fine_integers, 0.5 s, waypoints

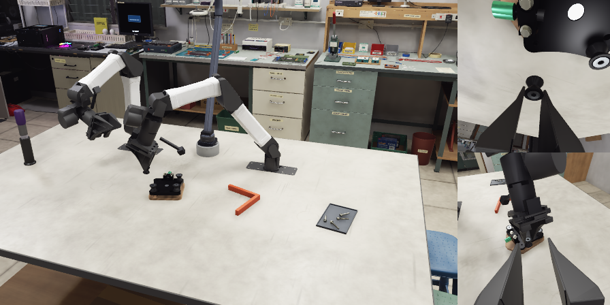R 338 -221 222, 31 89 -33, 95 -26 16, 37. L 361 -90 89, 3 -45 -89, 99 16 -4, 24. Camera 1578 656 777, -86 -30 -41, -33 94 -1
33814,-22087,22229,-16459,-14090,-13292,3732,36107,-8975,8864,17942,21208,-4739,2369

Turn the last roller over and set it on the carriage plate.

33840,-22084,22211,-16458,-14101,-13304,3732,35044,-6828,8216,20937,19790,-3379,1941
